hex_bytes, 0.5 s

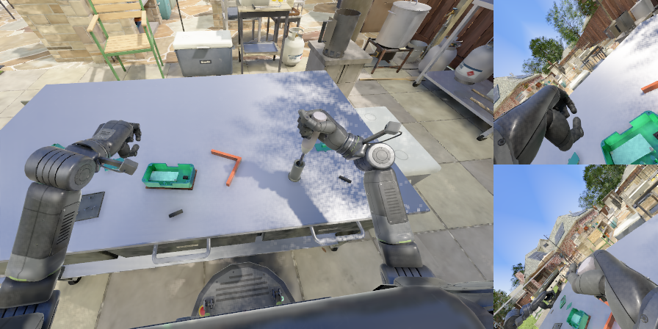R 126 316 368, -99 -8 -13, -12 -18 98, 0, tips 37 65 102, 19 34 73, 5 32 73, -8 28 70, -21 28 67. L -323 404 376, -6 88 46, -10 46 -88, 1, tips 18 -35 107, 18 -58 108, 6 -43 74, -10 -40 66, -21 -39 59. Base. Head -7 50. Camera 590, 1 80 60, 100 -1 0

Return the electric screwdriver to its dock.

64E7BD7E8800800800FFF7EB8077FD8008008007FF80580F800800800800800800800800800800800800FE5800800800800800800800800800800800800800800800800800800800800
